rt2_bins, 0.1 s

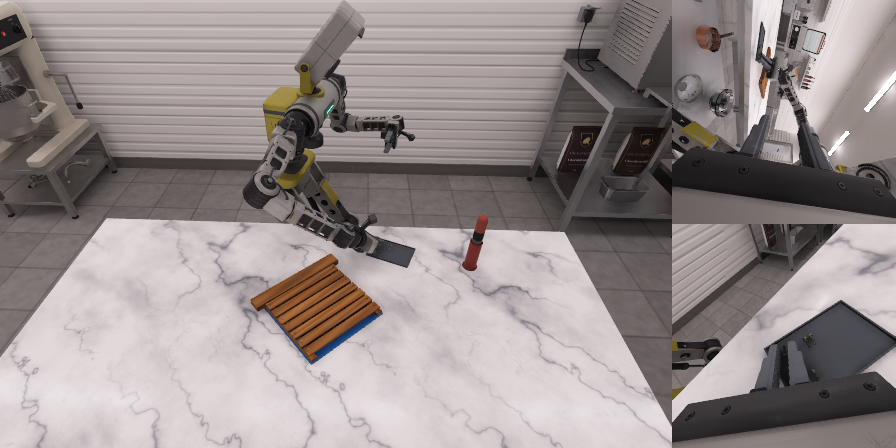R 390 -305 20, 40 69 -60, 86 -50 0, 12. L 309 142 140, 0 -100 1, 0 1 100, 40. Base. Camera 585 -1324 987, -25 72 -65, 95 31 -1

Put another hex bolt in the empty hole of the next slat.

0 128 128 128 128 128 128 227 128 128 128 128 128 128 162 128 128 128
